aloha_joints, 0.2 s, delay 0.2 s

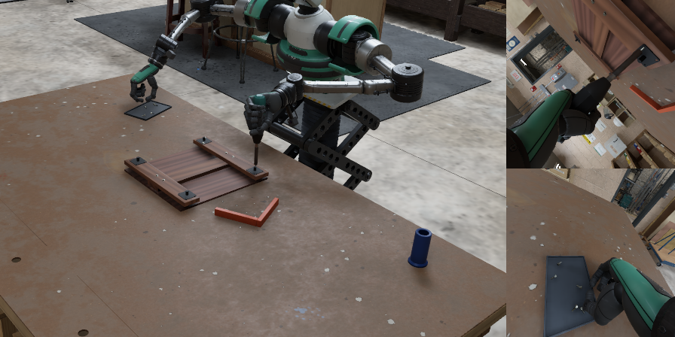R joints 82 79 -79 114 55 -51 67, 562 -316 775, 6 22 -97, 96 -29 -1, 0, tips 18 36 107, 18 58 108, 6 44 74, -10 40 66, -21 39 59. L joints 95 77 -87 123 6 -55 -10, 631 350 945, 70 71 -9, -68 70 22, 0, tips 37 -65 102, 20 -36 72, 5 -34 72, -9 -29 69, -21 -28 68. Torso joints 141. Base. Camera 1787 1589 1714, -60 -65 -47, -75 66 5
[1.666, 1.338, -1.525, 2.139, 0.096, -0.957, -0.166, 0.00, 0.037, -0.065, 0.102, 0.020, -0.036, 0.072, 0.005, -0.034, 0.072, -0.009, -0.029, 0.069, -0.021, -0.028, 0.068, 1.434, 1.383, -1.376, 1.982, 0.955, -0.893, 1.176, 0.00, 0.018, 0.036, 0.107, 0.018, 0.058, 0.108, 0.006, 0.044, 0.074, -0.010, 0.040, 0.066, -0.021, 0.039, 0.059, 0.141, 0.000, 0.000, 0.000]

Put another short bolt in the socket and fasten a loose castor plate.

[1.666, 1.336, -1.523, 2.139, 0.107, -0.958, -0.166, 0.00, 0.034, -0.074, 0.097, 0.022, -0.044, 0.052, 0.005, -0.044, 0.053, -0.010, -0.040, 0.048, -0.023, -0.041, 0.047, 1.434, 1.385, -1.376, 1.984, 0.955, -0.892, 1.176, 0.00, 0.018, 0.036, 0.107, 0.018, 0.057, 0.108, 0.006, 0.044, 0.074, -0.010, 0.041, 0.065, -0.021, 0.039, 0.059, 0.141, 0.000, 0.000, 0.000]
